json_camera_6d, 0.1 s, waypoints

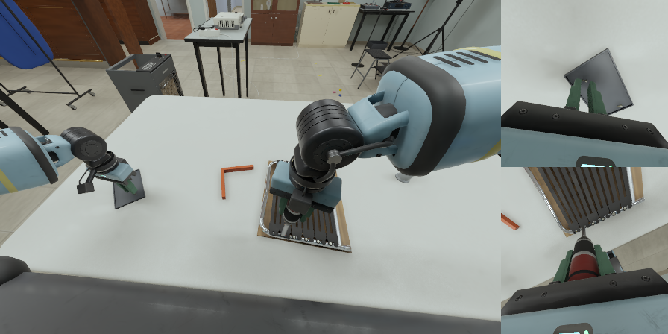R 94 100 370, -2 68 74, 92 29 -25, 37. L -417 77 579, 0 65 76, -97 -18 16, 14. Base. Head 5 50. Camera 527, 0 -65 -76
{"right": {"position": [0.094, 0.100, 0.370], "rotation": [0.381, -0.676, 0.631, 0.925, 0.289, -0.248], "gripper": 0.037}, "left": {"position": [-0.417, 0.077, 0.579], "rotation": [-0.242, 0.739, -0.629, -0.970, -0.181, 0.160], "gripper": 0.014}, "base": [0.000, 0.000, 0.000], "head": [0.085, 0.867]}

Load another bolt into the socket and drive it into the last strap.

{"right": {"position": [0.094, 0.099, 0.370], "rotation": [0.386, -0.675, 0.629, 0.922, 0.294, -0.250], "gripper": 0.025}, "left": {"position": [-0.417, 0.078, 0.579], "rotation": [-0.240, 0.739, -0.629, -0.971, -0.180, 0.158], "gripper": 0.014}, "base": [0.000, 0.000, 0.000], "head": [0.070, 0.865]}
